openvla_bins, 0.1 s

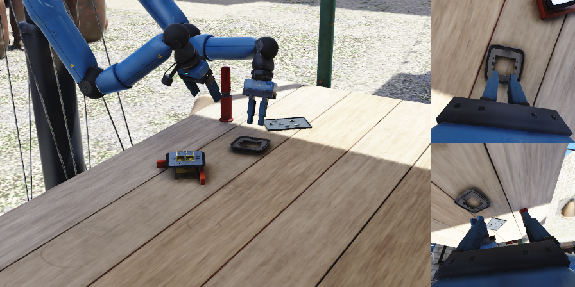R -29 -150 1814, 36 65 67, -73 -25 63, 82. L 122 -69 1845, -14 99 1, -92 -14 36, 24. Base. Camera 740, -2 -92 -39

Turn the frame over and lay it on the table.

128 128 128 128 128 128 223 128 129 128 128 128 128 64 128 128 128
